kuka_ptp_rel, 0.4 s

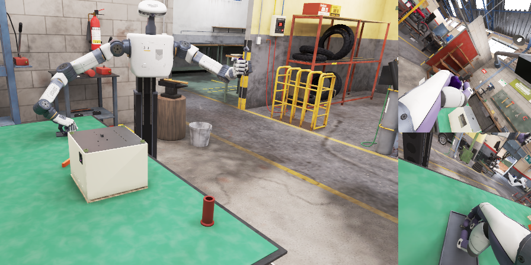R joints -3 64 -14 59 115 -85 -113, 312 -531 -2, -12 14 -98, 18 98 12, 4, tips 17 31 104, 19 56 108, 7 44 69, -10 41 60, -22 40 55. L joints 52 47 -31 73 134 -35 17, 713 272 474, 18 -98 8, -97 -19 -11, 0, tips 35 -64 103, 20 -37 68, 5 -36 68, -10 -32 64, -22 -31 61. Torso joints 739. Base. Camera 2215 -473 655, -88 35 -32, 35 94 5

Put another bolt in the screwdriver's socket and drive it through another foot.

R: PTP_REL {A1 -1.10, A2 0.51, A3 0.59, A4 0.82, A5 0.50, A6 0.26, A7 0.14}
R: GRIP(4.3)
L: PTP_REL {A1 -0.06, A2 0.02, A3 0.09, A4 -0.05, A5 0.07, A6 -0.08, A7 -0.08}
L: SET_middle({middle_x 0.2, middle_y -0.9, middle_z 0.0})
